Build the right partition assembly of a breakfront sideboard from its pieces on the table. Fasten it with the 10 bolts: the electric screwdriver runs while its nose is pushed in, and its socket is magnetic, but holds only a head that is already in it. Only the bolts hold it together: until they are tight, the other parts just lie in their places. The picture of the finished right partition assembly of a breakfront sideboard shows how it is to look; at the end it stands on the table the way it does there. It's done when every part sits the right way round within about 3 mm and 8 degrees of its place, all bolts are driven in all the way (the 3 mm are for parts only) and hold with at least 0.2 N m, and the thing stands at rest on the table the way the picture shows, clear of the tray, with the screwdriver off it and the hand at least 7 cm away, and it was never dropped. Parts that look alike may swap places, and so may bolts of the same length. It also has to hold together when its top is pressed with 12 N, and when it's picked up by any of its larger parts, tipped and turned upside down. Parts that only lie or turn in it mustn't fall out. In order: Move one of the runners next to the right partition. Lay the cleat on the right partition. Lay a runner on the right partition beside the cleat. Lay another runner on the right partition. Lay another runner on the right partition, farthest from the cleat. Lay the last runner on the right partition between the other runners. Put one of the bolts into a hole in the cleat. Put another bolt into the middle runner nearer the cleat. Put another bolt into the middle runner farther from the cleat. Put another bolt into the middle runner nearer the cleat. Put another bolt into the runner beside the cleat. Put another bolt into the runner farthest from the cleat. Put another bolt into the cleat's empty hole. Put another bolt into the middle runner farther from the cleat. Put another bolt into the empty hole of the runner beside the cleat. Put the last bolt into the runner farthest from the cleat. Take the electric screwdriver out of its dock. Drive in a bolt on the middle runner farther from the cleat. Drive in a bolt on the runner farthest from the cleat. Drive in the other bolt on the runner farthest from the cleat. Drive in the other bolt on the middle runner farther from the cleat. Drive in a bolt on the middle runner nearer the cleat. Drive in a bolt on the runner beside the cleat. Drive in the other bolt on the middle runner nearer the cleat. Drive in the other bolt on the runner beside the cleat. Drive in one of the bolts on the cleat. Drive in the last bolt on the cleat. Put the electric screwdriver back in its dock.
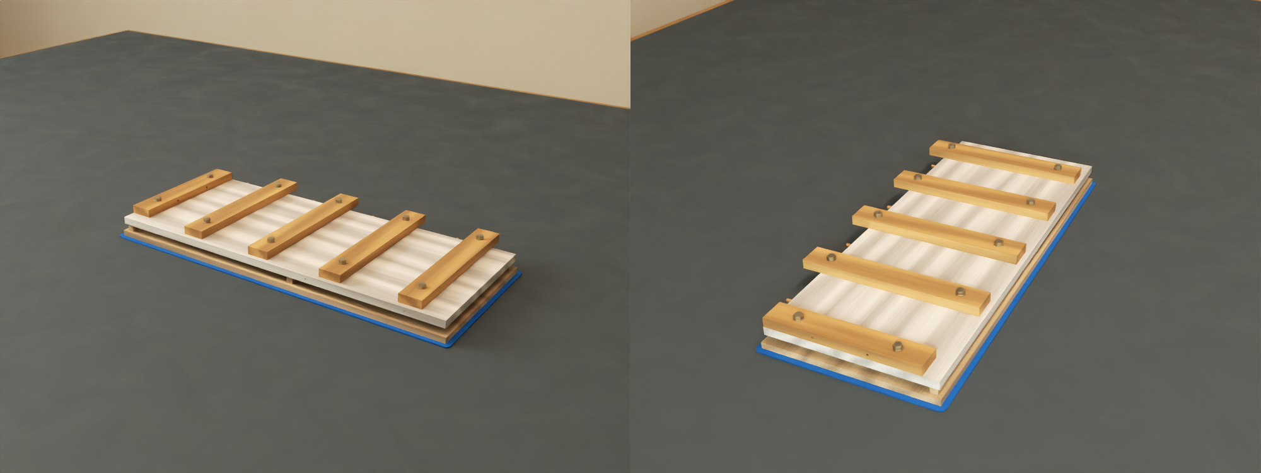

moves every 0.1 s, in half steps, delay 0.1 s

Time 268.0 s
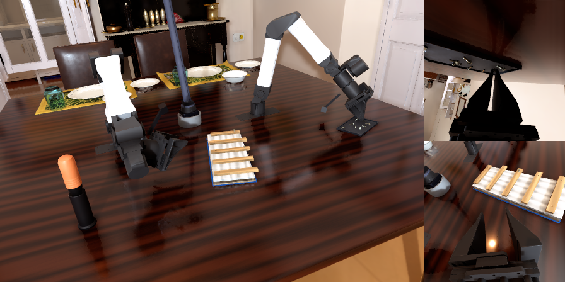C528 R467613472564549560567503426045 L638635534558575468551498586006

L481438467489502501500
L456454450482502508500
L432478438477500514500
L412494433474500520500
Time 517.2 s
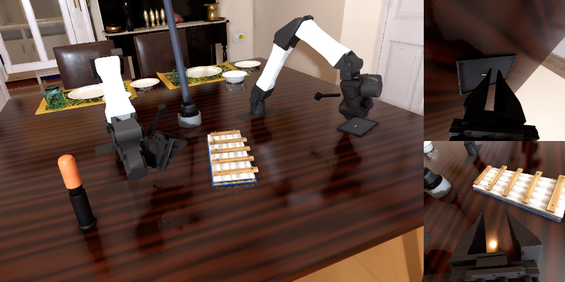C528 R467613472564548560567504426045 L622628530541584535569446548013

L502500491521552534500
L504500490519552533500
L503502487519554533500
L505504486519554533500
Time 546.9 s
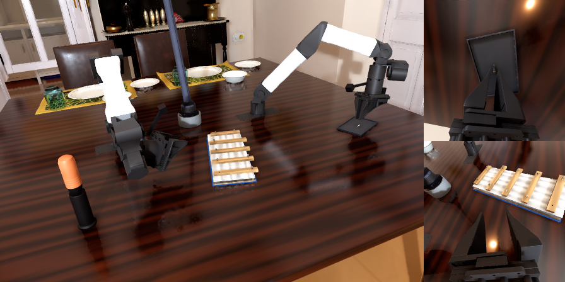C528 R467613472564548560567504426045 L629629525484598485456507589013

L510506504501454520500
L510514504501462520500
L509522505504474517500
L505530507507486514500
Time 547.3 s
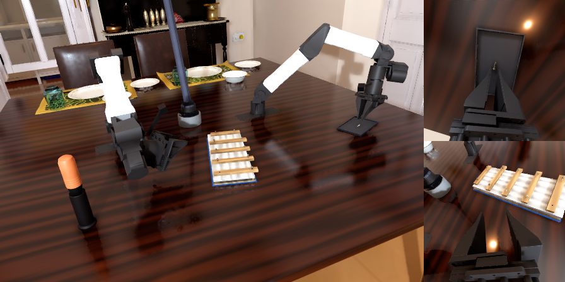C528 R467613472564548560567504426045 L631630526478596482435500576013

L502530507506492511500
L501520508505496507500
hold
hold
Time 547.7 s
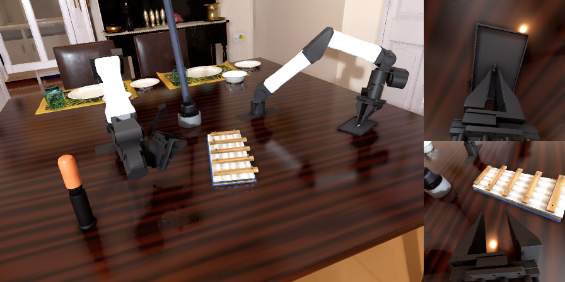C528 R467613472564548560567504426045 L631633526475595483433496574013

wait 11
L502510504501502501500
L500514497500508500500
L500518494499514499500
L501520496497514497500
L501518496497512497500
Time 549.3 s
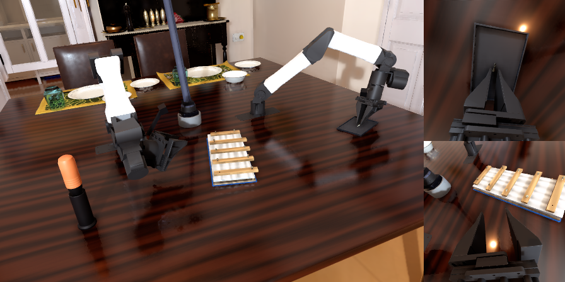C528 R467613472564548560567504426045 L630635525475595483437497578013

L501518496
L498518496501506501500
L497516495501504501500
L498516496
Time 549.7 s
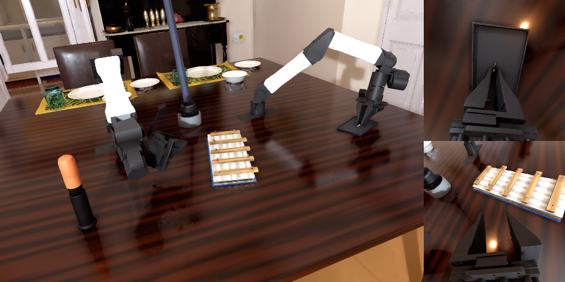C528 R467613472564548560567504426045 L631635526476596483440499580013

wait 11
L498516496501502501487
hold
hold
hold
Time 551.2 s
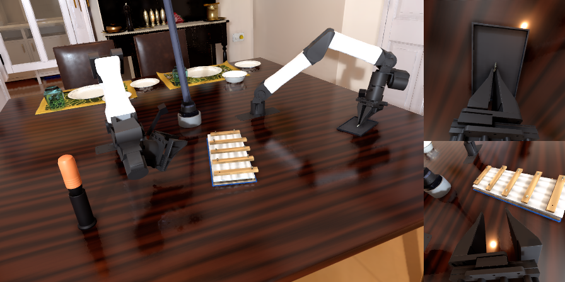C528 R467613472564548560567504426045 L631635526476596483440498580006

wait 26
L498516496
hold
hold
hold
hold
hold
hold
hold
hold
hold
L501494499499502499500
L507464501495500493500
L502446489491504489500
L488438471486514485500
L469442457482528484500
L448456441478542486500
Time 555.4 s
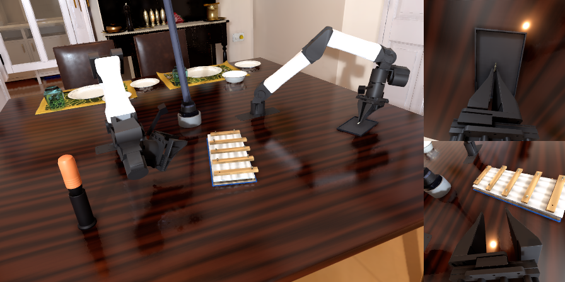C528 R467613472564548560567504426045 L630629523479596480444505583006

L430470431474552490500
L420478427473558492500
L415480430473560492500
L414478435471560490500
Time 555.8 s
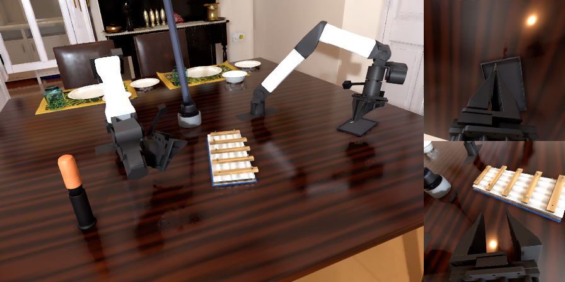C528 R467613472564548560567504426045 L616625510476593473476521595006

L414478440468560491500
L413478444468560491500
L415482449468560491500
L416484450468560491500
